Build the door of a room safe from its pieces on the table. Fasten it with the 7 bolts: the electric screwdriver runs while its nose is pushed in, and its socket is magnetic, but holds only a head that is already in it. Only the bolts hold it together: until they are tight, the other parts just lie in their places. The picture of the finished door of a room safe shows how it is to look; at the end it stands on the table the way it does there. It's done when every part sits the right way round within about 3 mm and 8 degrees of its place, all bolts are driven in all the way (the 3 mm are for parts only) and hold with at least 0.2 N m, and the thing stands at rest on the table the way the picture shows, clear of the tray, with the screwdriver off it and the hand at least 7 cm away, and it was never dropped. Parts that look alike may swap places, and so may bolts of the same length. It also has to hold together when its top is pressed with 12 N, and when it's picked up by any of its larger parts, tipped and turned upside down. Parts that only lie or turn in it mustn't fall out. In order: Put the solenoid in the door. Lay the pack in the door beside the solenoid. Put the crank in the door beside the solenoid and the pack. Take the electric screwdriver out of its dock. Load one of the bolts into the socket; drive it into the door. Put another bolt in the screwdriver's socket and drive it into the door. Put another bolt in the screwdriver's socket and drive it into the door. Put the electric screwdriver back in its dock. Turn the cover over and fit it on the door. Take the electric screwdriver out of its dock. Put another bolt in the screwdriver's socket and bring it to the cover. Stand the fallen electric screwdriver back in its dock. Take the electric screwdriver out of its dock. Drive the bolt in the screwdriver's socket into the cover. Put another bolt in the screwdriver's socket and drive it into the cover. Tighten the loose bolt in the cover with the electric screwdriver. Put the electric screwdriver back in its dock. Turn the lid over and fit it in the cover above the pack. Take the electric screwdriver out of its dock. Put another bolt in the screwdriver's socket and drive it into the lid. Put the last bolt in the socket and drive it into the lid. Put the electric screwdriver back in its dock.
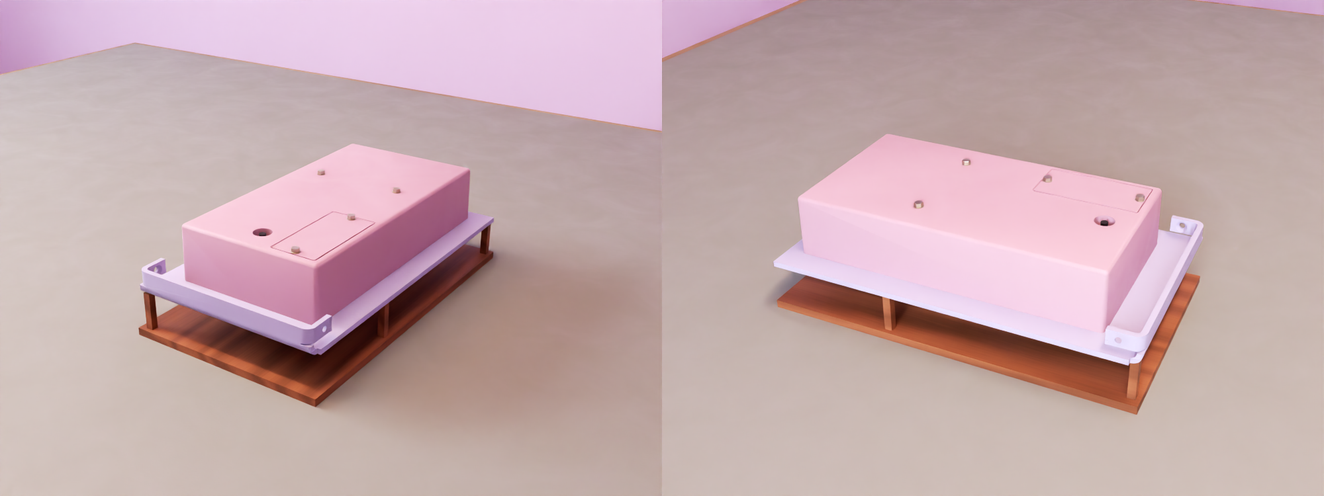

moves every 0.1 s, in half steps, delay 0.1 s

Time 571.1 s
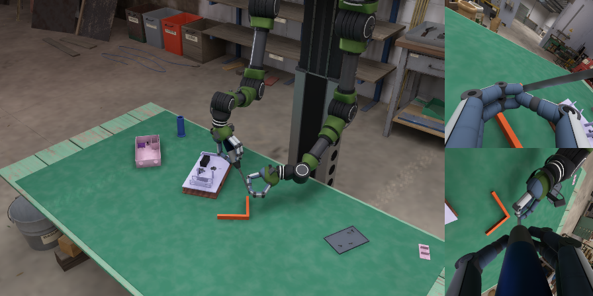C533 R509748608541579454574442467026t500479644i512523646m488521646e534715704 L523779591421531448439459568000t500503628i512497630m488497630e630721659

L499500504490480512500
L500500502490480510500t500497499i500503499m500503499
L500500502490482510500t500497499
L502500502490484508500
L502500502493488507500i500503498
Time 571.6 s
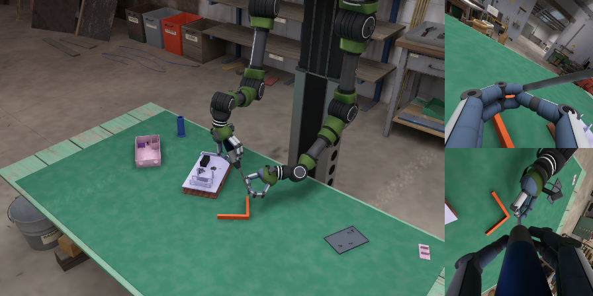C533 R509748608541579454574442467026t500479644i512523646m488521646e534715704 L523779591426521436434459563000t500503629i512497631m488497631e629721659

L502500502495490505500
L502498500
hold
hold
hold
